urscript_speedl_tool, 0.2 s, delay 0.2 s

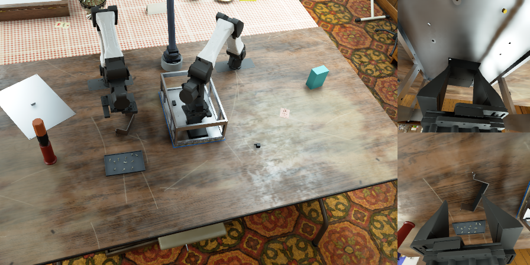R -213 1227 1091, 0 100 1, 96 0 28, 75. L 96 1279 1101, 8 95 -31, 97 0 24, 51. Camera 2071, 7 78 63, 100 -9 0

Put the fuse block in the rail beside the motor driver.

speedl(in_tool([0.000, 0.000, 0.000, 0.00, 0.00, 0.00]), a=5) # right
rq_move(0) # right
speedl(in_tool([-0.004, 0.000, -0.009, -0.01, 0.01, 0.01]), a=5) # left
rq_move(93) # left
